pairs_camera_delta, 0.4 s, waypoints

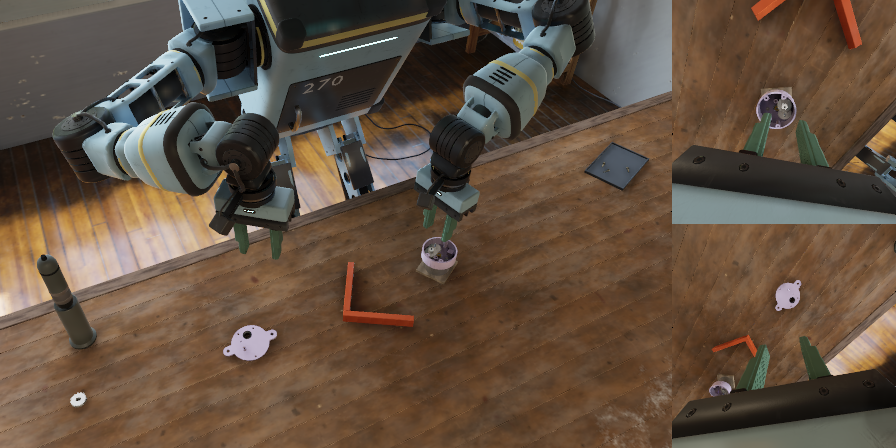R -122 38 1002, -1 69 72, -98 -16 15, 43. L 195 8 1189, -4 70 71, -66 -55 51, 36. Base. Camera 1727, 1 -70 -72

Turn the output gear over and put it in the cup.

R: position x=-1 y=+0 z=+0 | L: position x=+0 y=+0 z=+0 rotation rx=+0.1 ry=+0.0 rz=+0.0 | base forward=+0 left=-32 turn_left=+0.0
